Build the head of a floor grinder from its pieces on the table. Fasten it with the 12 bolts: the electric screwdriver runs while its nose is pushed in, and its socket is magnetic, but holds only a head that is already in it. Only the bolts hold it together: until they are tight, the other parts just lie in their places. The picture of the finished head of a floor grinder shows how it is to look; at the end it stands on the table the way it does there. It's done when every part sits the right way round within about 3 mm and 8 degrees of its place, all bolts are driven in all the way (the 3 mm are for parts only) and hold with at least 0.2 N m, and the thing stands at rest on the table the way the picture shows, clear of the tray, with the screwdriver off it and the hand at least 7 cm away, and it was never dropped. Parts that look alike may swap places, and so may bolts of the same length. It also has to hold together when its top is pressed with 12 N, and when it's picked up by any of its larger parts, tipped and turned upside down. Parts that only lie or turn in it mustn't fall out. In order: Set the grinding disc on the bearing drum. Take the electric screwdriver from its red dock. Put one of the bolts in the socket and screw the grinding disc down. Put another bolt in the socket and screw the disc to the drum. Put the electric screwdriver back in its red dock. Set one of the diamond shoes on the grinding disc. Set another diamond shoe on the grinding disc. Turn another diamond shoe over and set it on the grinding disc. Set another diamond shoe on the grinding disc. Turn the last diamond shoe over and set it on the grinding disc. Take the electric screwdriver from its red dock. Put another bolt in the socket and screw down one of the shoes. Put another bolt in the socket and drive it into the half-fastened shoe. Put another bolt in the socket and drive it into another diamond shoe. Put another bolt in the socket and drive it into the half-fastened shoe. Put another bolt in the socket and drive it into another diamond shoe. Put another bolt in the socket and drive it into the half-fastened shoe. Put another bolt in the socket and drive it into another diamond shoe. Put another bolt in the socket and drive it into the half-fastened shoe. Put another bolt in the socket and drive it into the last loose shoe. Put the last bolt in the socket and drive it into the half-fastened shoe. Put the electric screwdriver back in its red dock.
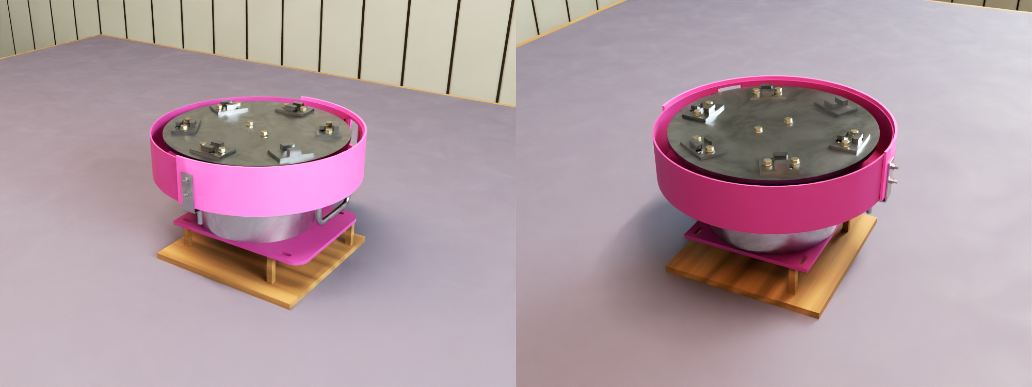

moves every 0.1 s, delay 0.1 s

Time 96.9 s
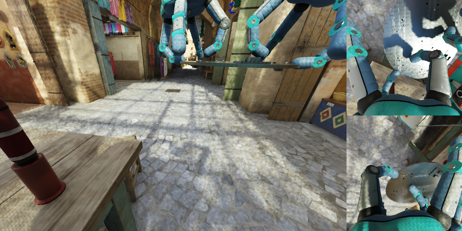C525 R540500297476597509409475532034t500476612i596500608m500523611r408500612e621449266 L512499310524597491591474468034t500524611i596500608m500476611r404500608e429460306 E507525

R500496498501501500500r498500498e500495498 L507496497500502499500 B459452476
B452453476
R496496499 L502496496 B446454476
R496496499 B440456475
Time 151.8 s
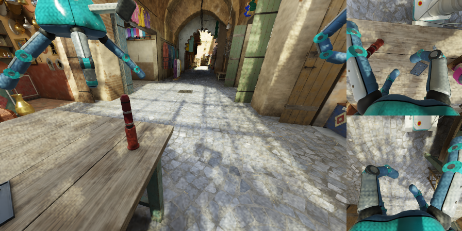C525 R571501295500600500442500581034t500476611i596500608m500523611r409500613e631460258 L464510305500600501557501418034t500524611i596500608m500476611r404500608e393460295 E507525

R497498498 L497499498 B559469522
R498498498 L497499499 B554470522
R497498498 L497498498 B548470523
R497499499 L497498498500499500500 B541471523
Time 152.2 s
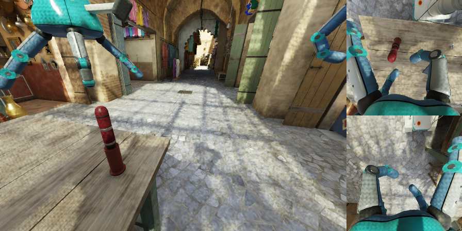C525 R570500295500600500442500581034t500476611i596500608m500523611r409500613e630460258 L463510305500600501557501418034t500524611i596500608m500476611r404500608e392460294 E507525

R497498498 L497498497 B535472523
R497499499 L498499499 B526472523
L498499499 B517472523
R498497496 L497498497 B508472523
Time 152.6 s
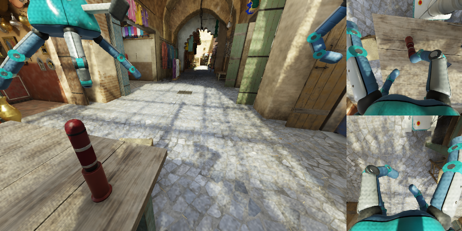C525 R568501296500600500442500581034t500476611i596500608m500523611r409500613e629460259 L462510305500600500558500419034t500524611i596500608m500476611r404500608e391460293 E507525

R498497497 L497497496 B500472526
R496498500500499500500 L496498497 B496473531
R495499500 L495499498 B495475525
R497500500 L497499499500499500500 B496476531
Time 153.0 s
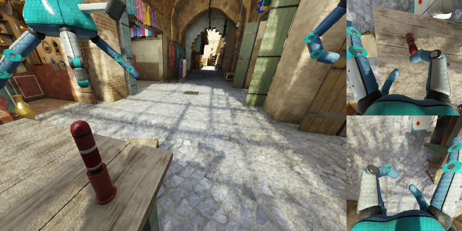C525 R567500296500600500441500581034t500476611i596500608m500523611r409500613e629460260 L461510305500600501558500419034t500524611i596500608m500476611r404500608e390460294 E507525

R494499502500499500500 L494498497500498500500 B496477543
R486498507500497500500 L486498495500497500500 B495478555
R482498509500496500500 L482499494501496500500 B495481560
R485498507500496500500 L484499494501496500500 B496483563
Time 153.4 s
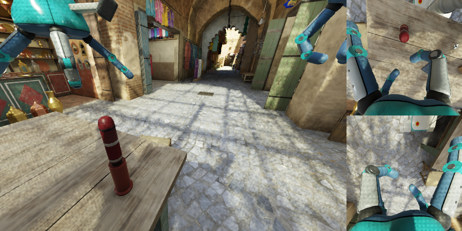C525 R564501297500600500439500580034t500476611i596500608m500523611r409500613e626460263 L457510303500600500560500420034t500524611i596500608m500476611r404500608e386460291 E507525

R488499505501497500500 L487498496500497500500 B496485570
R487499505501498500500 L487498496499498500500 B496488576
R486498504500498500500 L486499496500498500500 B497491575
R491498502 L491499498 B497494570
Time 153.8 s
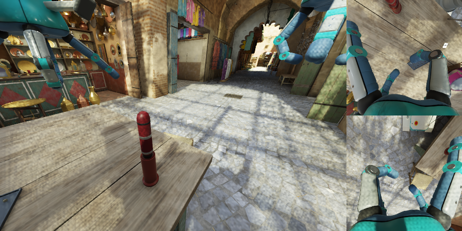C525 R558501300500600500436500577034t500476611i596500608m500523611r409500613e621461269 L451510301500600501564501423034t500524611i596500608m500476611r404500608e380459286 E507525

R497499499500500500500 L497498501500500500500 B497496567
R499498496500502500500 L499498502500502500500 B498499559
R502498495500503500500 L502499504500503500500 B499502549
R506499494500503500500 L506499507500503500500 B500503540
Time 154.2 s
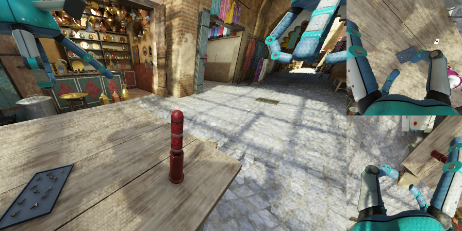C525 R555500300500600500436500577034t500476611i596500608m500523611r409500613e619461270 L448510302500600501564501423034t500524611i596500608m500476611r404500608e378459284 E507525

R509499493500504500500 L509498507500504500500 B500505531
R510499491500504500500 L511498507500504500500 B500506518
R511498489500504500500 L513499507500505500500
R512498489500505501500 L513498506500505501500
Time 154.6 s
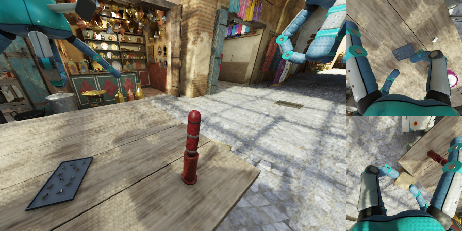C525 R558501297501600500440501580034t500476611i596500608m500523611r409500613e622460267 L452510305500600501560500420034t500524611i596500608m500476611r404500608e382460287 E507525

R509498491500504501500 L510498504
R505499494500502500500 L506499503500502500500
R502499497 L503499501
hold
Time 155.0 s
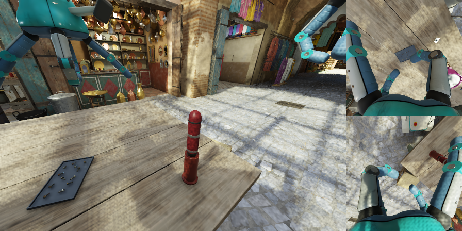C525 R562501294500600500445500583034t500476611i596500608m500523611r409500613e626460263 L456510307500600501555501417034t500524611i596500608m500476611r404500608e386461291 E507525

R501498499500501500500
L500498499
hold
hold
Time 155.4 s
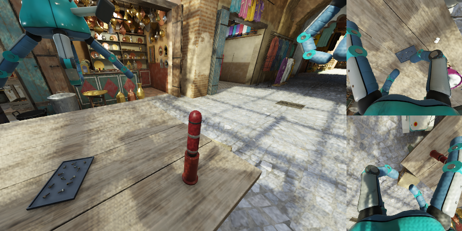C525 R563501294500600500445500584034t500476611i596500608m500523611r409500613e627460263 L457510307500600500555500416034t500524611i596500608m500476611r404500608e387461291 E507525

R500499499 B500500500
hold
Lt500502502i499500501m500498502r501500501
Lt500512509i494500506m500488509r506500506
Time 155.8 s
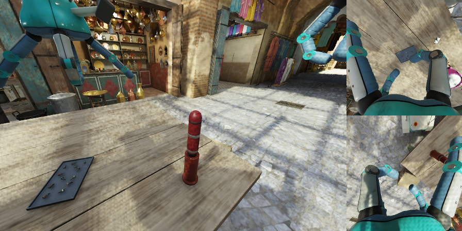C525 R563501294500600500445500584034t500476611i596500608m500523611r409500613e627460263 L457510307500600500555500416034t500524611i596500608m500476611r404500608e387461291 E507525

Lt500527513i485500511m500470514r515500511
Lt500542510i479500513m500460511r521500513
Li481500510m500463503r519500510
Lt500523499i488500506m500476498r512500506
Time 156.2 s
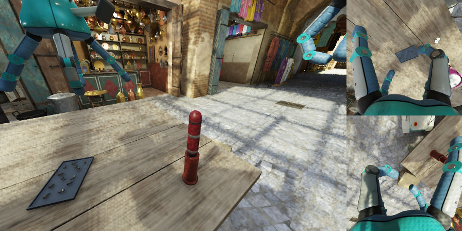C525 R563501294500600500445500584034t500476611i596500608m500523611r409500613e627460263 L457510307500600500555500416084t500548625i585500617m500451625r415500617e387461291 E507525

Lt500511498
hold
hold
hold
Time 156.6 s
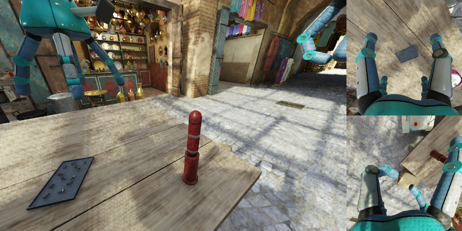C525 R563501294500600500445500584034t500476611i596500608m500523611r409500613e627460263 L457510307500600500555500416126t500572624i573500623m500428623r427500623e387461291 E507525

hold
hold
hold
hold
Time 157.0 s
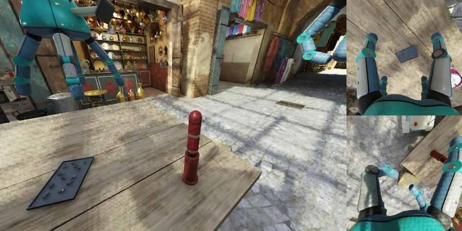C525 R563501294500600500445500584034t500476611i596500608m500523611r409500613e627460263 L457510307500600500555500416126t500573623i573500623m500428623r427500623e387461291 E507525

hold
hold
hold
hold
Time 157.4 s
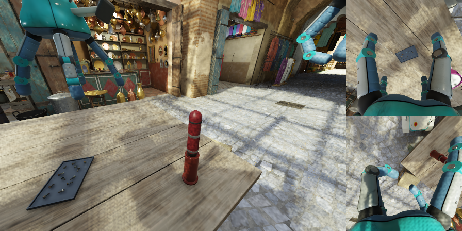C525 R563501294500600500445500584034t500476611i596500608m500523611r409500613e627460263 L457510307500600500555500416126t500573623i573500623m500428623r427500623e387461291 E507525

hold
hold
Lt500499500i499500500m500501500r501500500
R500496499 L503496499
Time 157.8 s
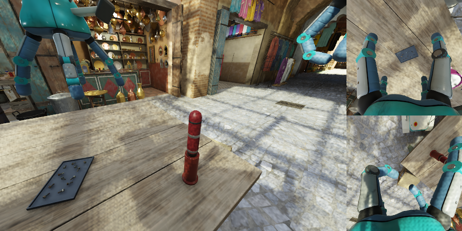C525 R563501294500600500445500584034t500476611i596500608m500523611r409500613e627460263 L457510307500600500555500416126t500573623i573500623m500428623r427500623e387461291 E507525

R501493499 L508494500t500496500i497500500m500503500r503500500
R506493498 L520494501t500495500i496500500m500504500r504500500
R510496498 L532495501t500498501i496500501m500504501r504500501
R515502498 L542500503t500489503i482500504m500518504r518500504
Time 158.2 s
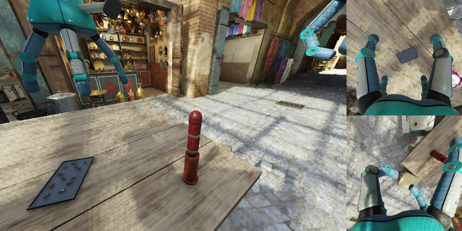C525 R564499294500600500445500584034t500476611i596500608m500523611r409500613e627459262 L461508308500600500555500416125t500569624i569500624m500431623r431500624e391461294 E507525

R518506498 L548506504t500482503i472500503m500528503r528500503
R521509497 L551509504t500474502i462500501m500538501r538500501
R522510496 L551509504t500477499i466500496m500534496r534500496
R522510497 L552507504t500481496i474500493m500526493r526500493
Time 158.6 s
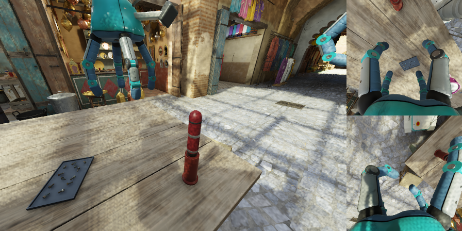C525 R571502293500600500445500584034t500476611i596500608m500523611r409500613e632461256 L481511309500600500555500416083t500552627i545500627m500455627r455500627e410463303 E507525

R521510498 L554507503t500518496i510500497m500490497r490500497
R520510497 L552507503t500515498
R519509496 L548507503t500502499i517500501m500483501r483500501
R514506496 L535504502501500499500
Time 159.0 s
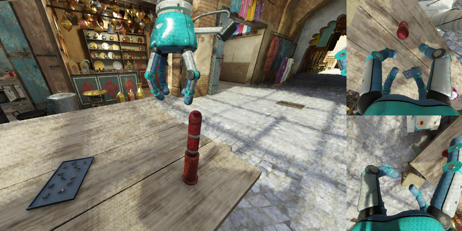C525 R581507292500600500445500584034t500476611i596500608m500523611r409500613e637463248 L505515311499600500555500416073t500552624i534500623m500466623r466500623e433465306 E507525

R508503498 L520501501m500498500
R503500499 L508499500
L502498499
hold
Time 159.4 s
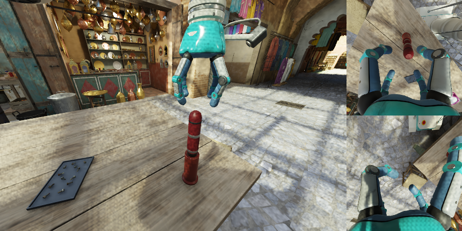C525 R585510291500600500445500584034t500476611i596500608m500523611r409500613e640463244 L516517312500600501555500416070t500542623i541500623m500459623r459500623e444466306 E507525

hold
hold
hold
hold
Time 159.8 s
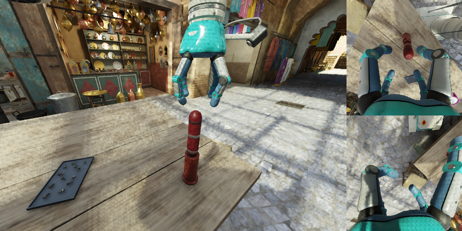C525 R585510291500600500445500584034t500476611i596500608m500523611r409500613e640463244 L516517312500600501555500416070t500542623i541500623m500459623r459500623e444466306 E507525

hold
hold
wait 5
L500500499
L499506497
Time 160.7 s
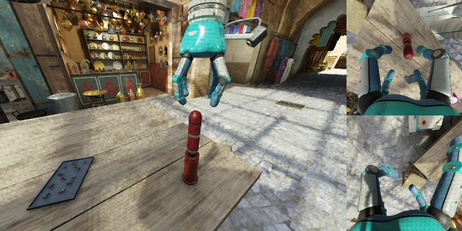C525 R585510291500600500445500584034t500476611i596500608m500523611r409500613e640463244 L516517312500600501555500416070t500542623i541500623m500459623r459500623e444466306 E507525

L498516494
L497527492
L497536492
L499539495
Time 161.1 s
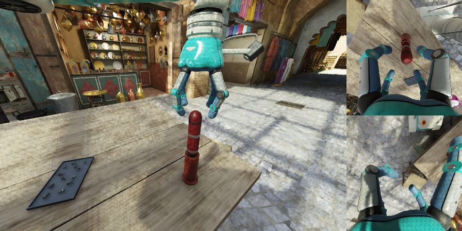C525 R585510291500600500445500584034t500476611i596500608m500523611r409500613e640463244 L515524310500600501555500416070t500542623i541500623m500459623r459500623e443470306 E507525

L501537497
L501526499
L500514499
hold
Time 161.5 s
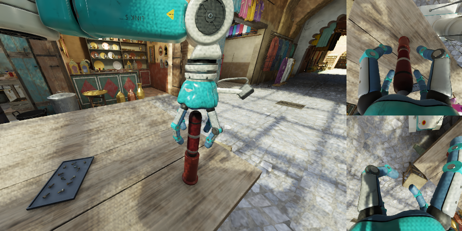C525 R585510291500600500445500584034t500476611i596500608m500523611r409500613e640463244 L515540309500600501555500416070t500542623i541500623m500459623r459500623e443479306 E507525

L500500499
hold
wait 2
L500499500
L499501500
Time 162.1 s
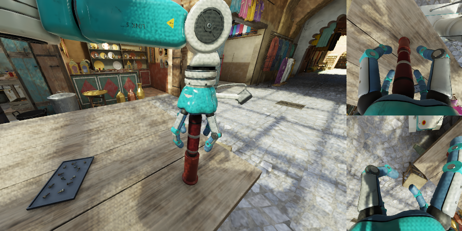C525 R585510291500600500445500584034t500476611i596500608m500523611r409500613e640463244 L515542309500600501555500416070t500542623i541500623m500459623r459500623e443480306 E507525

L499503500
L499504500
L500504500
L500503500
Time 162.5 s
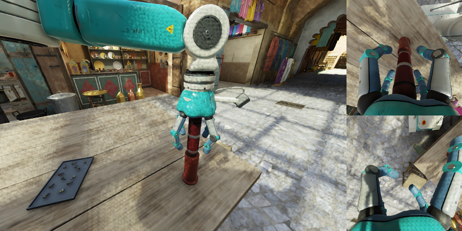C525 R585510291500600500445500584034t500476611i596500608m500523611r409500613e640463244 L515544310500600501555500416070t500542623i541500623m500459623r459500623e443481306 E507525

L500498499
hold
hold
hold
hold
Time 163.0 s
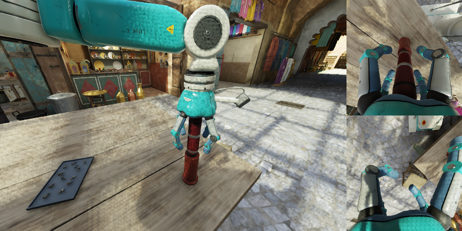C525 R585510291500600500445500584034t500476611i596500608m500523611r409500613e640463244 L515544310500600501555500416070t500542623i541500623m500459623r459500623e443481306 E507525

hold
Lt500498500i498500500m500502500r502500500
Lt500495500i495500500m500505500r505500500
Lt500495500
Lt500494500i495500500m500505500r505500500
Lt500494500i495500500m500505500r505500500
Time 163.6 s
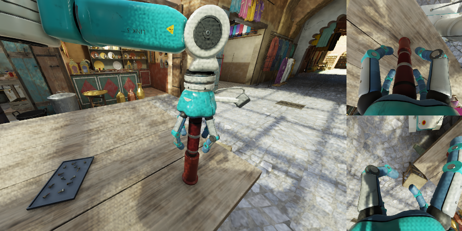C525 R585510291500600500445500584034t500476611i596500608m500523611r409500613e640463244 L515544310500600501555500416062t500537624i537500623m500463623r463500623e443481306 E507525

Lt500494500i495500500m500505500r505500500
Lt500494500i495500500m500505500r505500500
Lt500494500i495500500m500505500r505500500
Lt500494500i495500500m500505500r505500500
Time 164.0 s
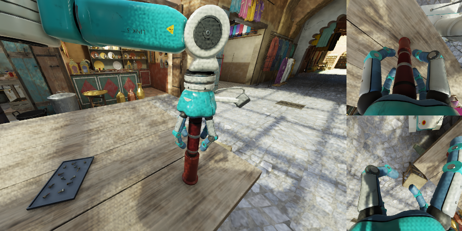C525 R585510291500600500445500584034t500476611i596500608m500523611r409500613e640463244 L515544310500600501555500416048t500529624i531500623m500469623r469500623e443481306 E507525

Lt500494500i495500500m500505500r505500500
Lt500494500i495500500m500505500r505500500
Lt500494500i495500500m500505500r505500500
Lt500494500i495500500m500505500r505500500
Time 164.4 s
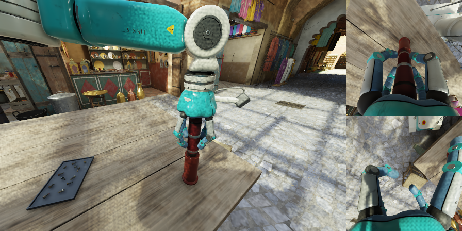C525 R585510291500600500445500584034t500476611i596500608m500523611r409500613e640463244 L515544310500600501555500416036t500523624i527500623m500473623r473500623e443481306 E507525

Lt500494500i495500500m500505500r505500500
Lt500499500i495500500m500505500r505500500
Lt500500499i495500500m500505500r505500500
Li495500500m500505500r505500500
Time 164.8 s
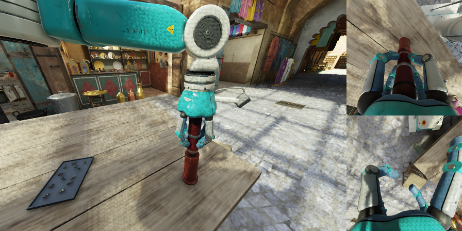C525 R585510291500600500445500584034t500476611i596500608m500523611r409500613e640463244 L515544310500600501555500416028t500520624i521500623m500479623r478500623e443481306 E507525

Li494500500m500501500r501500500
Lt500491496i490500495m500510495r511500495
Lt500481491i477500486m500524486r524500486
Lt500474484i466500475m500535475r535500475
Lt500474484i466500474m500535475r536500474
hold
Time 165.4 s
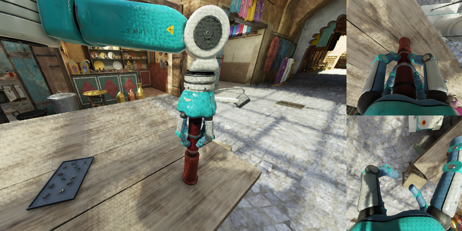C525 R585510291500600500445500584034t500476611i596500608m500523611r409500613e640463244 L515544310500600501555500416023t500518623i518500623m500482623r481500623e443481305 E507525

Lr535500475
hold
hold
hold
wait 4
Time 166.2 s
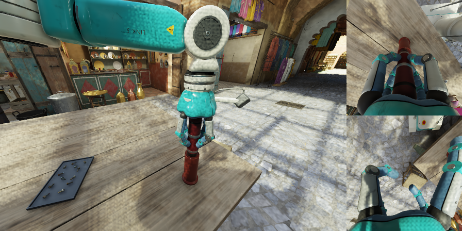C525 R585510291500600500445500584034t500476611i596500608m500523611r409500613e640463244 L515544310500600501555500416023t500518623i518500623m500482623r481500623e443481305 E507525

hold
hold
hold
hold
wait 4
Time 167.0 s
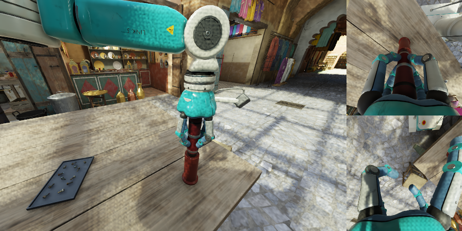C525 R585510291500600500445500584034t500476611i596500608m500523611r409500613e640463244 L515544310500600501555500416023t500518623i518500623m500482623r481500623e443481305 E507525

hold
hold
hold
hold
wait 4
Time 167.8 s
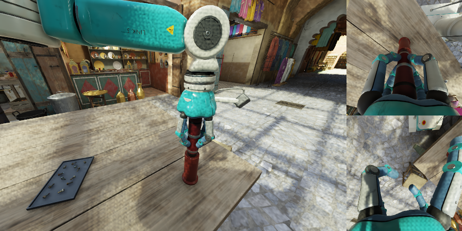C525 R585510291500600500445500584034t500476611i596500608m500523611r409500613e640463244 L515544310500600501555500416023t500518623i518500623m500482623r481500623e443481305 E507525

hold
hold
hold
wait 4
Lm499534475
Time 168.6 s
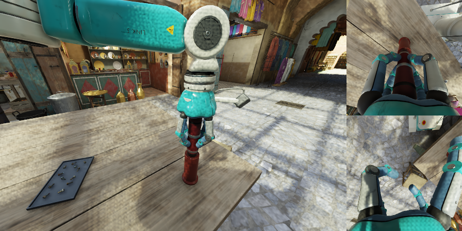C525 R585510291500600500445500584034t500476611i596500608m500523611r409500613e640463244 L515544310500600501555500416023t500518623i518500623m500482623r481500623e443481305 E507525

Lm499534475
Lm499534475
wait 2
Lm499534475
Lm499534475
L500496500m499534475
L499491500m499534475
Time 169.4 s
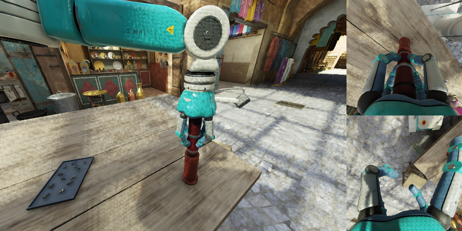C525 R585510291500600500445500584034t500476611i596500608m500523611r409500613e640463244 L515544310500600501555500416023t500518623i518500623m500482623r481500623e443481305 E507525

L499482500m499534475
L499470500m499534475
L500462500m499534475
L500458499m499534475
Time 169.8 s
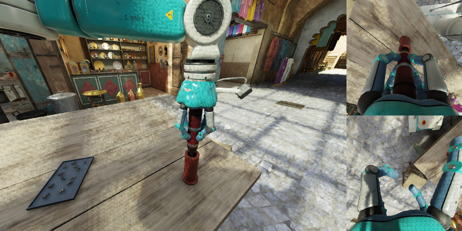C525 R585510291500600500445500584034t500476611i596500608m500523611r409500613e640463244 L514537310500600501555500416023t500518623i518500623m500482623r481500623e442477306 E507525

L499456498m499534475
L498455499m499534475
L494456500m499534475
L486460498m499534475
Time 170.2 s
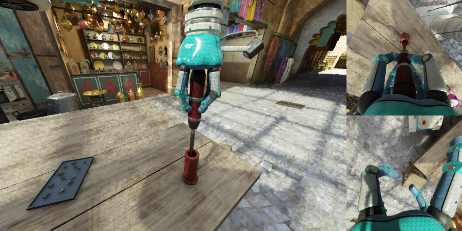C525 R585510291500600500445500584034t500476611i596500608m500523611r409500613e640463244 L514519310500600501555501416023t500518623i518500623m500482623r481500623e442467306 E507525

L475462497m499534475
L463465497m499534475
L456468497m499534475
L453470497m499534475
